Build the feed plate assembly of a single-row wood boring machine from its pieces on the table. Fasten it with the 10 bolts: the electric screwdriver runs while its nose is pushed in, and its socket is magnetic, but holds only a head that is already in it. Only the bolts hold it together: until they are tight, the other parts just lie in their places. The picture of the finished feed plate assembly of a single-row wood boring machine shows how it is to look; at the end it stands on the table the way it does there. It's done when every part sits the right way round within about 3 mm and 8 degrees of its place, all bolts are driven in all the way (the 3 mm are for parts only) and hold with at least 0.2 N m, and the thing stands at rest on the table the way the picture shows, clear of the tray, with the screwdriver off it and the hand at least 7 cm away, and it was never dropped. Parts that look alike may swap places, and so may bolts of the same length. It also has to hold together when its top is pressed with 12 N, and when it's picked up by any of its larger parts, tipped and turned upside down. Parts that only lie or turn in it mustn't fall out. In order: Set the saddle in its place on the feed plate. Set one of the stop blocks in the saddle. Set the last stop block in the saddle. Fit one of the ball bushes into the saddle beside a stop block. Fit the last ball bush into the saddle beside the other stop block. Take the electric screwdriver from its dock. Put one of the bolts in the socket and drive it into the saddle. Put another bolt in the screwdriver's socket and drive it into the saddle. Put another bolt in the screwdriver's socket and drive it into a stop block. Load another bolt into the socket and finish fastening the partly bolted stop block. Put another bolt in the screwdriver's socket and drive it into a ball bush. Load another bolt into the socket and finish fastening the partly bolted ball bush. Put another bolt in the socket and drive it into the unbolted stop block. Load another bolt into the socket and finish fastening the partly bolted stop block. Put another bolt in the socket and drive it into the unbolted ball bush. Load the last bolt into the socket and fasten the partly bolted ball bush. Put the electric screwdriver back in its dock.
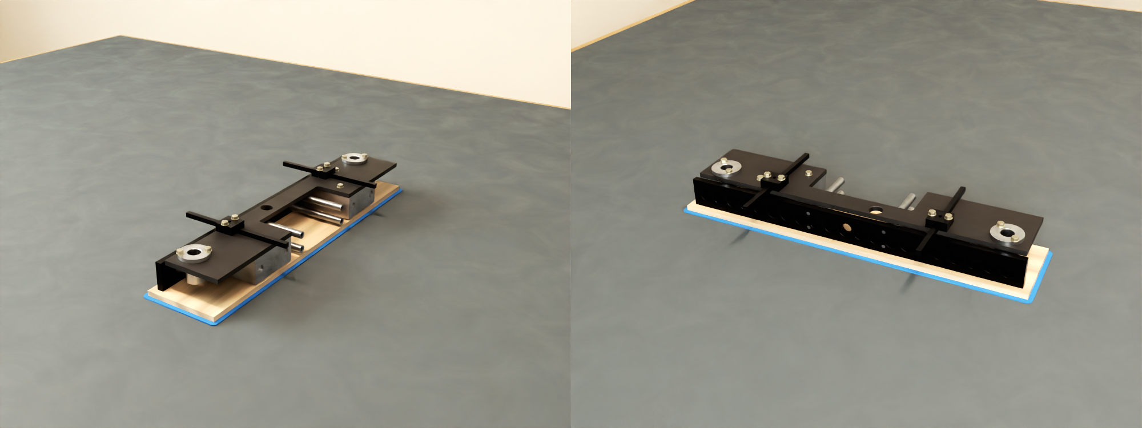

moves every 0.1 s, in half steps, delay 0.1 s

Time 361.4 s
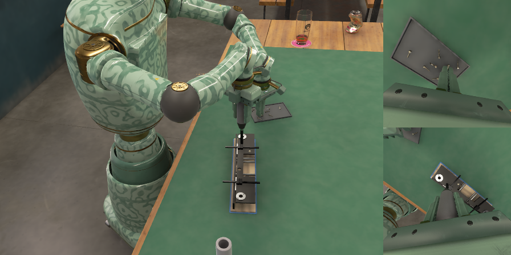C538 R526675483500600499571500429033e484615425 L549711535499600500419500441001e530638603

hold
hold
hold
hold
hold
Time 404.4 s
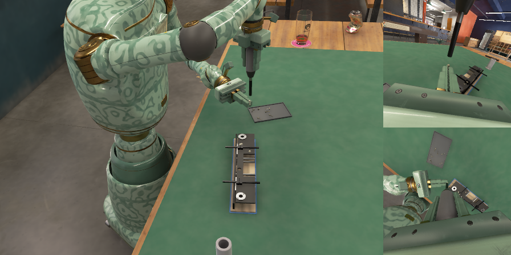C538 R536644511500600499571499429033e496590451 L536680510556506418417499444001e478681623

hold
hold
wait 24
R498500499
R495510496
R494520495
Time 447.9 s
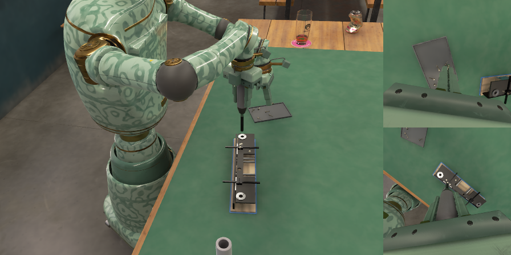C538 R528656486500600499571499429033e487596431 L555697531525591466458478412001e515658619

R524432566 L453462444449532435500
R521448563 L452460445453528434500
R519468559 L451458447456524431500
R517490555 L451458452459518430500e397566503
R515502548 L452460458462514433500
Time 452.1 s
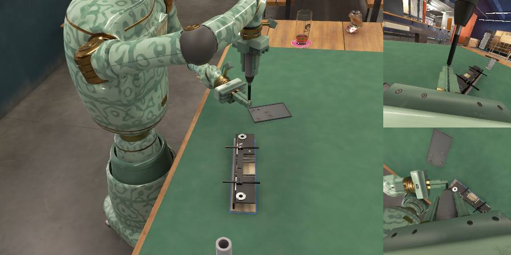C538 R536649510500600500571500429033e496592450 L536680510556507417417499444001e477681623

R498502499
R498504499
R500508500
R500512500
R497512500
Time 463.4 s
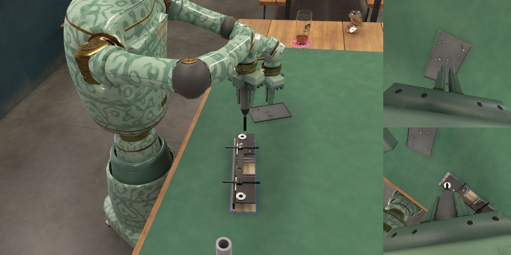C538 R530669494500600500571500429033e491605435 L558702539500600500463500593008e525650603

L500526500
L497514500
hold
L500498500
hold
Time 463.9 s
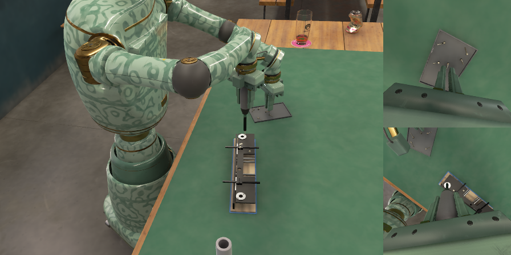C538 R530669494500600500571500429033e491605435 L558707539500600500462500592008e524652603

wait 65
R497500500
R497504500
R498504499
R500504500
R500502500
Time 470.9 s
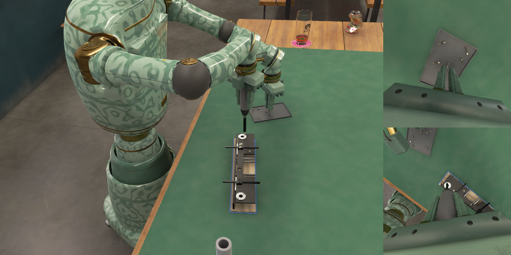C538 R530670494500600500571500429033e491606435 L558707539500600500462500592008e524652603

R500500500
R502498501
R499496504
R496496505
R493498502
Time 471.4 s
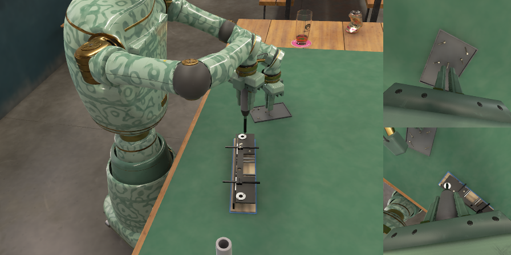C538 R530671495500600500571500429033e491606435 L558707539500600500462500592008e524652603

R494498498
R497498495
R501498496
R503498497
R503498500
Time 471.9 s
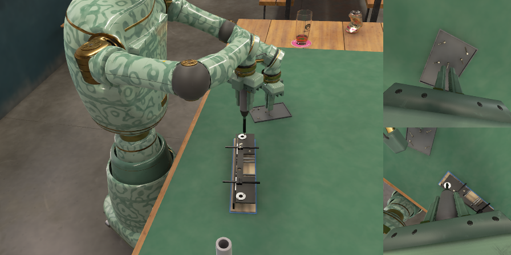C538 R530671494500600500571500429033e491606434 L558707539500600500462500592008e524652603

R503496503
R499496502
R493496502
R494498501
R500498500
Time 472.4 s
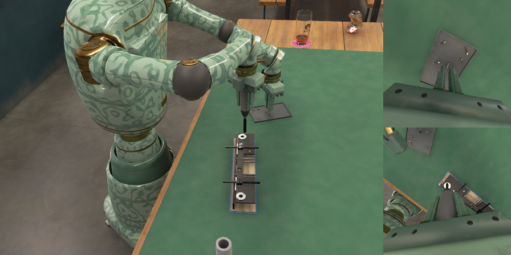C538 R530671494500600500571500430033e491606435 L558707539500600500462500592008e524652603

R500500500
R499502502
R499502502
R498502499
R498504499
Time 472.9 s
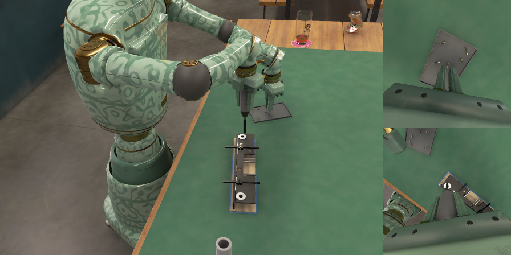C538 R530672494500600500571500429033e491607435 L558707539500600500462500592008e524652603

R499504502
R499504502
hold
R498506499
R498508499
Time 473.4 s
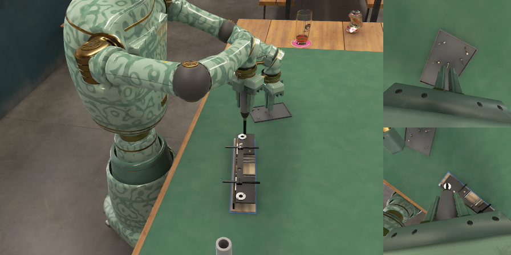C538 R530673494500600500571500429033e491607435 L558707539500600500462500592008e524652603

R498508499
R500496500
R500496500
hold
hold
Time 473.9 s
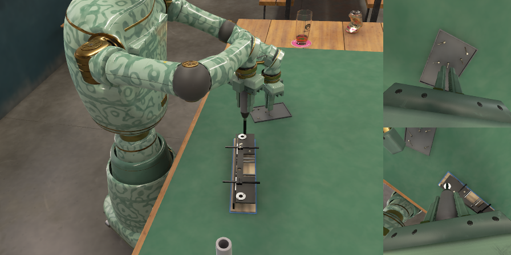C538 R530673494500600500571500429033e491607435 L558707539500600500462500592008e524652603

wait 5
R498504499
hold
R498504499
hold
hold
hold
R500504500
R500506500
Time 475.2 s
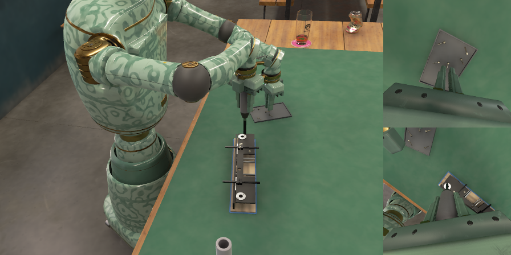C538 R530673494500600500571500429033e491607435 L558707539500600500462500592008e524652603

hold
R497506500
hold
R498506499 L500502500500502500500
R500506500 L500504500500508500500
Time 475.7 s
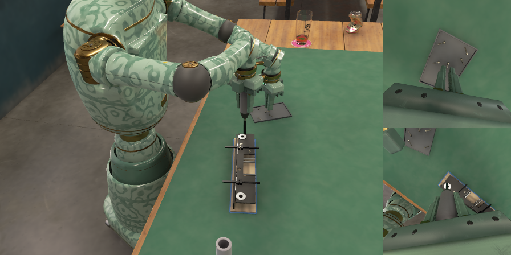C538 R530673494501600500571499430033e491608435 L558707539500600500463500593008e524652603

L500508497500508500500
R498506499 L500510497
R498508499 L500508500
L499508502
L499508502
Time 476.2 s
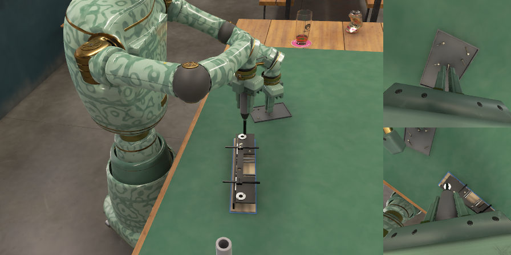C538 R530674494500600500571500430033e491608435 L558709539500600500466500594008e523653602

L500506500
L500504500
L500504500
R500508500 L500504500
L500500500
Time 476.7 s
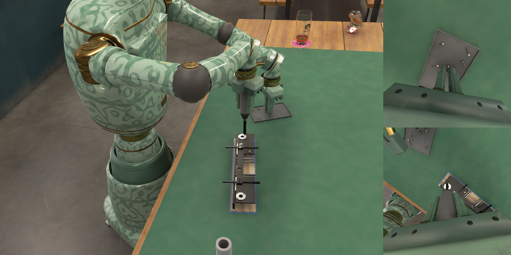C538 R530674494500600500571500429033e491608435 L558711539500600500466500594008e523653602

hold
hold
hold
hold
hold
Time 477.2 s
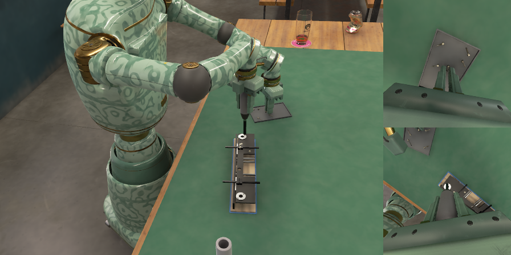C538 R530674494500600500571500430033e491608435 L558711539500600500466500594008e523653602

hold
hold
R498508499 L500500500500500500491
hold
hold
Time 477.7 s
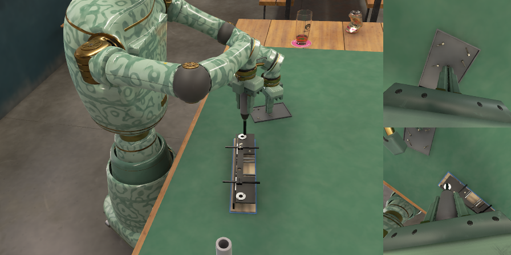C538 R530674494500600500571500430033e491608435 L558711539500600500466500594002e523653602

hold
hold
hold
R500508500
hold
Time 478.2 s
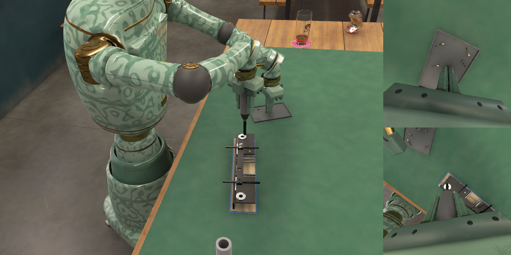C538 R530674494500600500571500430033e491608435 L558711539500600500466500594001e523653602

hold
hold
R498508499
hold
hold
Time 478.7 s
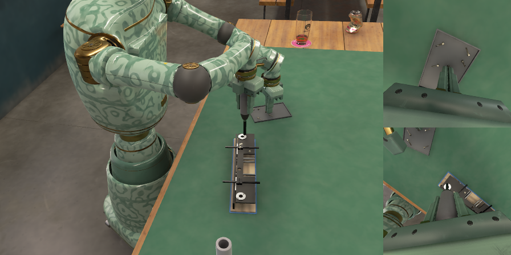C538 R530675494500600500571500430033e491608435 L558711539500600500466500594001e523653602

hold
hold
hold
hold
hold
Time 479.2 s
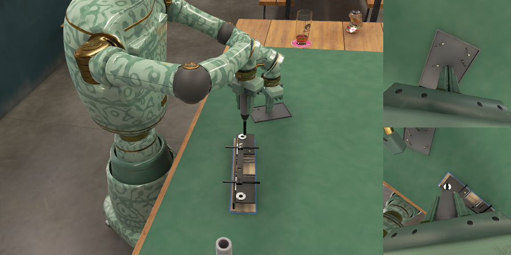C538 R530675494500600500571500430033e491608435 L558711539500600500466500594001e523653602

hold
hold
R500508500
hold
hold
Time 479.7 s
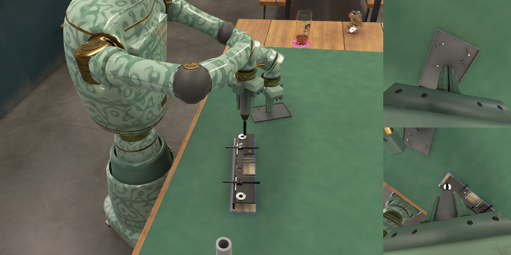C538 R530675494500600500571500430033e491609435 L558711539500600500466500594001e523653602

hold
R498508499
hold
hold
hold
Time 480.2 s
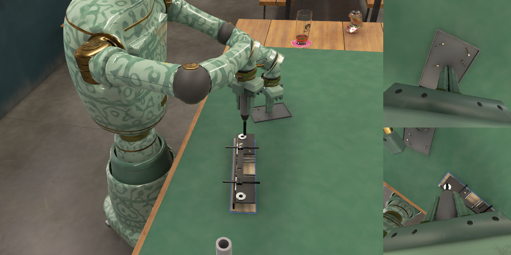C538 R530675494500600500571500430033e491609435 L558711539500600500466500594001e523653602

hold
hold
hold
R498508499
hold
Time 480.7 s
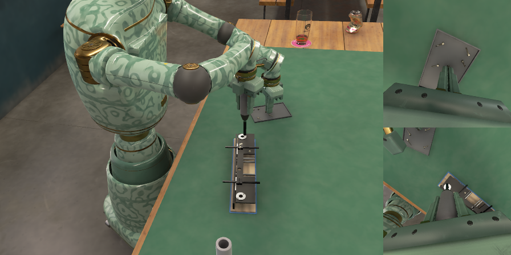C538 R530675494500600500571500430033e491609435 L558711539500600500466500594001e523653602

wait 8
Re500496503
hold
hold
hold
hold
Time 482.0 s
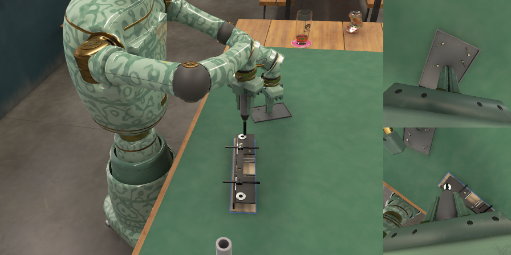C538 R530675494500600500571500430033e491608435 L558711539500600500466500594001e523653602

hold
hold
hold
hold
R498506499 L500496500
R498500499 L500486500
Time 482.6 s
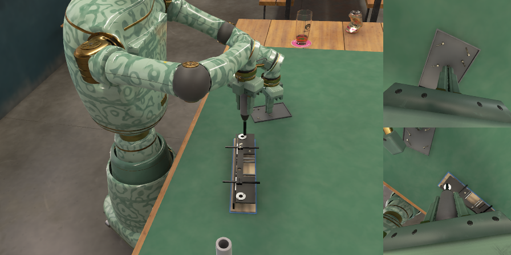C538 R530675494500600500571500430033e491608435 L558710539500600500466500594001e523653602

R498488499 L498474499497498500500
R498474499 L495460493490494502500
R499456502 L485454483478486508500
R501440506 L474460469460472514500
R504430511 L466466459447460521500
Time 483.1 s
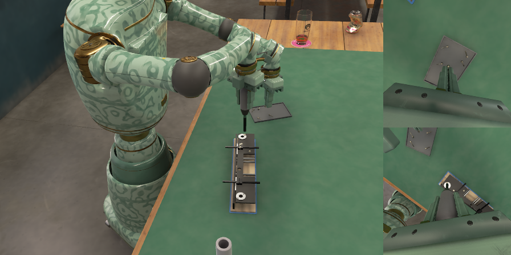C538 R530666494500600500571500429033e491602435 L555700535496598482454514588001e522652608

R507420516 L462468451436456528500
R510416519 L461466447432454535500
R509418520 L461464447433458541500e441560534
R510428526 L461462447432462545500
R512456530 L462462451433466551500
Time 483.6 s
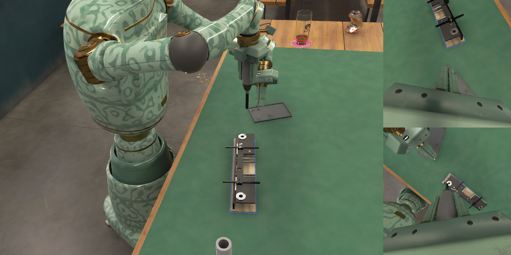C538 R533645500500600500571500430033e491588442 L545691521485566426417532545001e509665618

R512478536 L463460454434472555500
R511496540 L464460458439478556500
R510506539 L469464465445484551500e436552471
R508508528 L478476477460490537500
R505504517 L486486486475494524500
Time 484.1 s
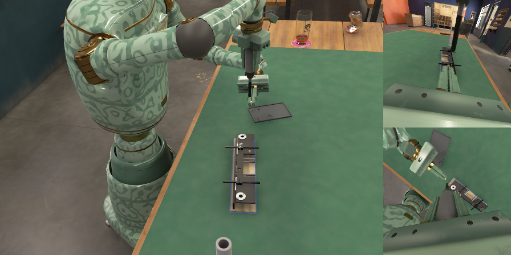C538 R536644510500600499571500429033e495587451 L536681511483512402402504518001e493678614

L492494494488498511500
hold
hold
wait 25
R499498502
R497508500
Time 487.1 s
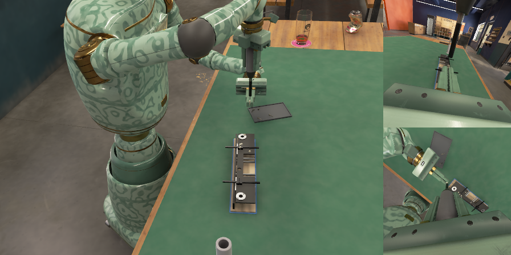C538 R536644510500600500571500429033e495588452 L536680510483506402401500517001e491679613

R496518499
R496518499
R498512499
R498506499
R497504500
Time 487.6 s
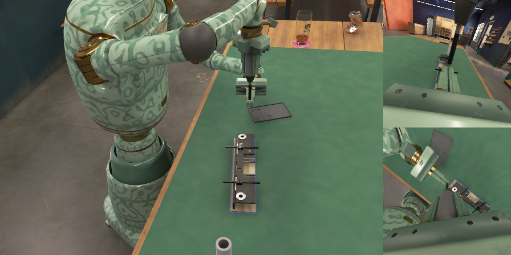C538 R536649510500600500571500429033e496590451 L536680510483506402401500517001e491679613

R499502502
R500502500
R500504500
R497508500
R497510500
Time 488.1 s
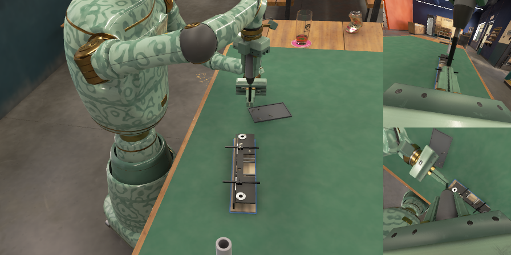C538 R536650510500600500571500430033e496591451 L536681510483507402401500517001e491679613

R499510502
R499508502
R499508502
hold
R498504499
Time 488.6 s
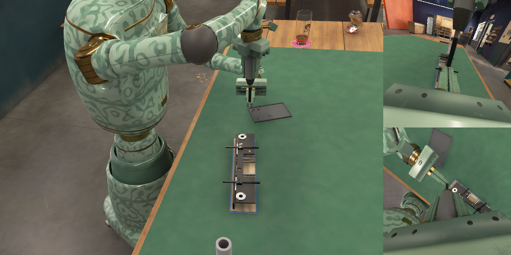C538 R536651510500600499571499430033e496592451 L536681510483507402401500517001e491679613

R498500499 L498494499
R497496500
R499496502
R499498502
hold
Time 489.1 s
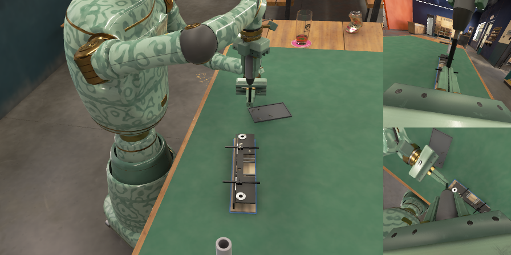C538 R536650510500600499571499430033e496591451 L536680510483507402401500517001e491679613

hold
hold
hold
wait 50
L500498500500500500515
L500498500500500500511
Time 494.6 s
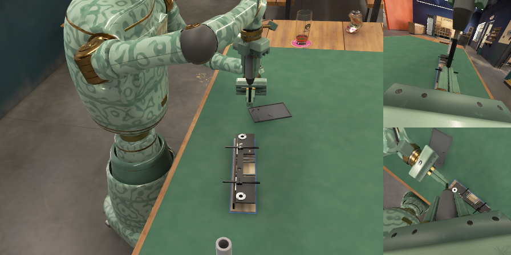C538 R536650510500600499571499429033e496591451 L536680510483507402401500517005e491679613

hold
L497500500
hold
R498490499
R498480499 L499500504
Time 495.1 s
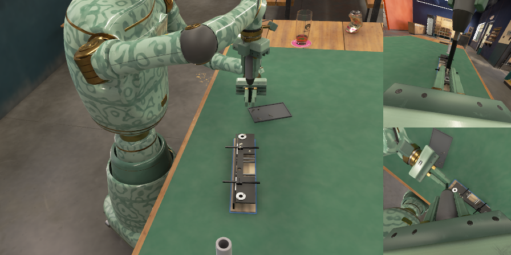C538 R536650510500600500571500430033e496591451 L536680510483507402401500517012e491679613

R495474491 L499498507
R492472478 L501496511
R485488462 L502496520501500498500
R476510450 L504494529502500494503
R473536447 L512498533509504479500
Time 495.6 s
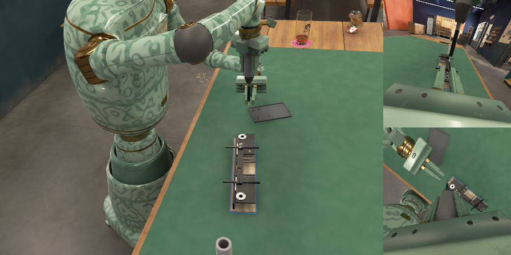C538 R533647502501600500571499429033e492589443 L537680515483508402401502517015e491678617

R471554450 L517506530520508462495
R471562456 L521514522529512446500
R472562464 L524522515536518431500
R481556476 L525524513539526426500e548468495
R490546487 L528524513541532428500
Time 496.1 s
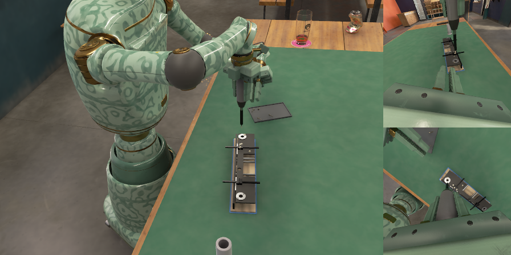C538 R526664491500600500571500429033e488599432 L543684521483544412419545537010e501670620

R494530495 L527524514542538433500
R496518499 L529524516543544437500
R497508500 L529522516542550442503
L527520517544554446500
L526520519546558453495
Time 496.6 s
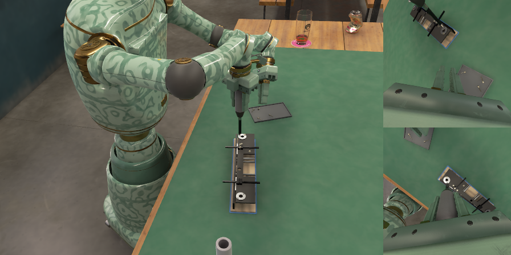C538 R526669491500600500571500429033e488603431 L551691525489582444478553582013e515660613

L529518518547562458500e543466447
R500496500 L529516518546566465500
L527516517546566473500
L525518517543560479500
L520526514535548485500
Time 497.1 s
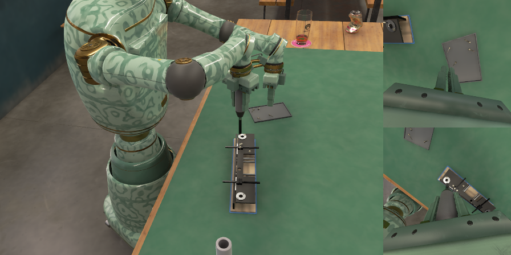C538 R526669491500600500571500429033e488603431 L559697530497599488545512589006e525651598

L511536509522530492500
L503542503511514496500
L499536502
L498526499
L498514499
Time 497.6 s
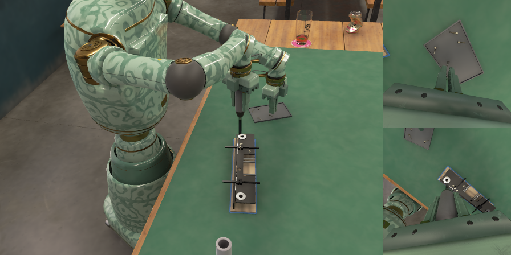C538 R526669491500600500571500429033e488603431 L561706531500600500557500582006e524652593

hold
hold
hold
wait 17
L499498502500500500504
hold
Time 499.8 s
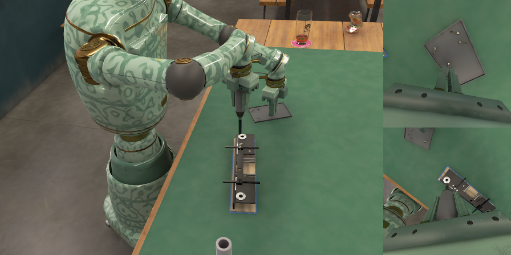C538 R526669491500600500571500429033e488603431 L561707531500600499557501582010e524653593

hold
L498500499500500500497
hold
hold
L499498502
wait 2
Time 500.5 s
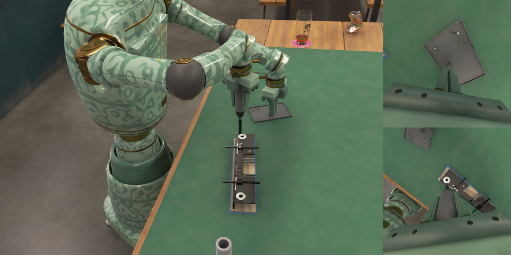C538 R526669491500600500571500429033e488603431 L560707531500600499557501582005e524653593

hold
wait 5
L496500502500506500500
L493500505500512500500
L491502505500516500500
L491504505500516500500
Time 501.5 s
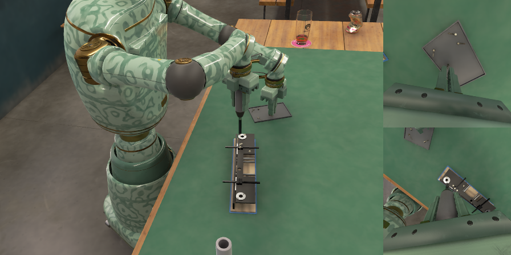C538 R526669491500600500571500429033e488603431 L559707531500600499563501577005e523654594

L495504503
L499506502
L500506500
hold
L497502500
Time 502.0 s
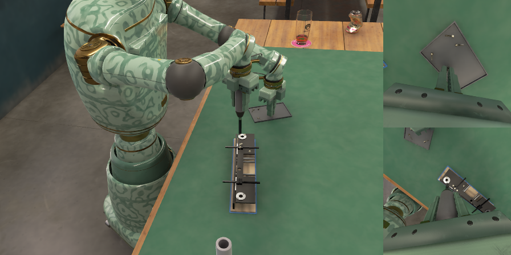C538 R526669491500600500571500429033e488603431 L559709532500600499566501575005e523654595

L499502502
L500502500
L500502500
L499498502
L499498502
hold
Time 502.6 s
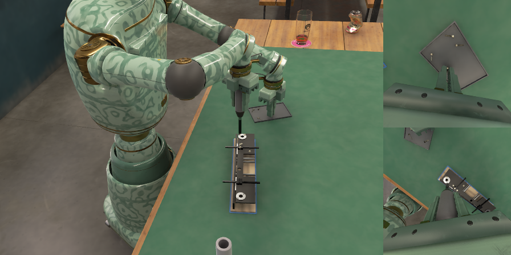C538 R526669491500600500571500429033e488603431 L559709532500600499566501575005e523655595

hold
hold
hold
hold
hold
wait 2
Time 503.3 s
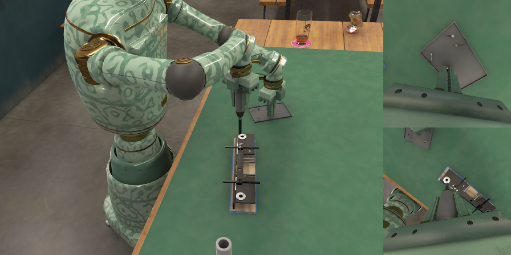C538 R526669491500600500571500429033e488603431 L559709532500600499566501575005e523655595

hold
L498500499
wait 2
L499502504
L499502507
L497502510
